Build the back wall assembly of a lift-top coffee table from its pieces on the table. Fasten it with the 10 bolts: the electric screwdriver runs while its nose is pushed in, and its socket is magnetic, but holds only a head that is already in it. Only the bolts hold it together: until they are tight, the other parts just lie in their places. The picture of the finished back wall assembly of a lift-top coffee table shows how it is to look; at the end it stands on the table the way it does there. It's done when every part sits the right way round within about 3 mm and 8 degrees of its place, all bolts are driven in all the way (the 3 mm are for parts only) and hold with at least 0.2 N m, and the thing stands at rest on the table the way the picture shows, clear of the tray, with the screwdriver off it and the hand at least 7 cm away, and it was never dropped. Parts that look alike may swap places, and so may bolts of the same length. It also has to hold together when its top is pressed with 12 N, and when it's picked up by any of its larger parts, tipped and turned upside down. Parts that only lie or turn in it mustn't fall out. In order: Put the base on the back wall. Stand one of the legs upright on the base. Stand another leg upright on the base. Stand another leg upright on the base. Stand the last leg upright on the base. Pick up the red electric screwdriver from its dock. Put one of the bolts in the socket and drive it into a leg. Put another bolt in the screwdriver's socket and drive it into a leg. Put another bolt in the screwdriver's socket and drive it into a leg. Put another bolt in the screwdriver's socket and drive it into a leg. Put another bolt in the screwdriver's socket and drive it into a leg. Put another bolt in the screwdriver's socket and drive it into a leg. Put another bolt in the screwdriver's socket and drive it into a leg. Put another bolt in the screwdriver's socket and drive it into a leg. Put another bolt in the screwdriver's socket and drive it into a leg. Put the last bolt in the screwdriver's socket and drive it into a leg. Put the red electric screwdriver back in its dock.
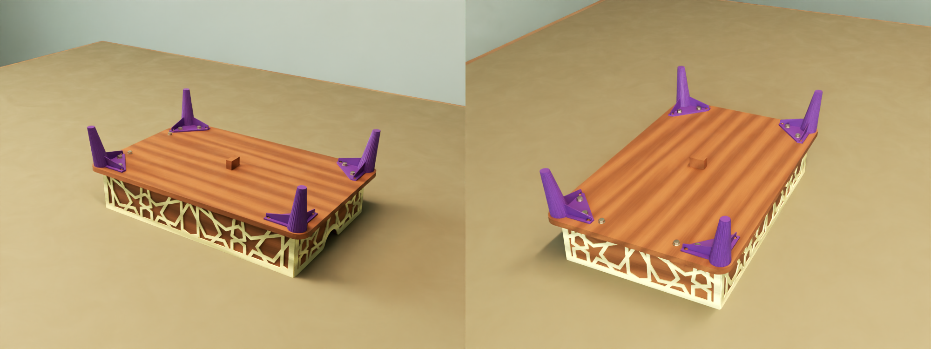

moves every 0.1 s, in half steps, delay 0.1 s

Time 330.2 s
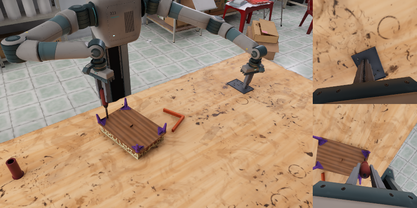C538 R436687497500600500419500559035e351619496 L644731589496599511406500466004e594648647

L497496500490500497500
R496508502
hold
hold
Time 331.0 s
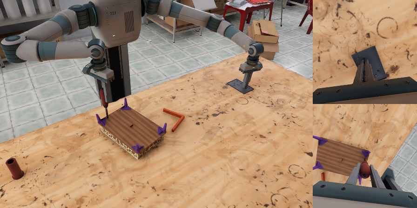C538 R436687497500600500419500559035e351619496 L643731589499600503406500466004e594648655

L497506500
L497506500
L497498500
hold
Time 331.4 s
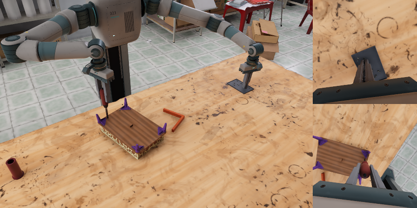C538 R436687497500600500419500559035e351619496 L643732589499600503406500466004e594649655

hold
hold
hold
hold
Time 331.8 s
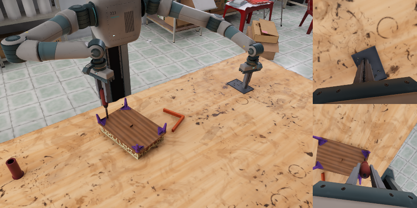C538 R436687497500600500419500559035e351619496 L643732589499600503406500466004e594649655

hold
hold
hold
hold
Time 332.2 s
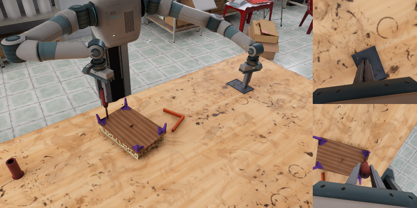C538 R436687497500600500419500559035e351619496 L643732589499600503406500466004e594649655

L497498500500500500495
hold
hold
hold
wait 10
